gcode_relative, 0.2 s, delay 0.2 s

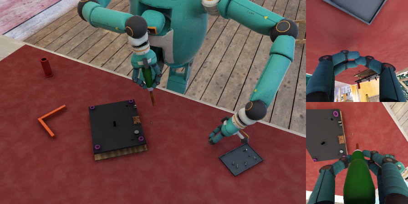R 459 142 245, -2 18 -98, -65 75 15, 18, tips 0 -18 145, 12 20 146, -12 15 147. L 444 413 42, 13 -50 -86, 96 -14 23, 0, tips 0 4 128, 12 -3 129, -12 -4 130. Base. Camera 1147 494 918, -64 -31 -70, -44 90 1

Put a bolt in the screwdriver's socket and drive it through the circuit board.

T1 G91 G1 X-0.5 Y0.6 Z-4.2 A0.3 B-0.1 C-0.4 S3.5
T2 G91 G1 X-1.3 Y-46.8 Z9.6 A-9.5 B-6.8 C-3.0 S0.0
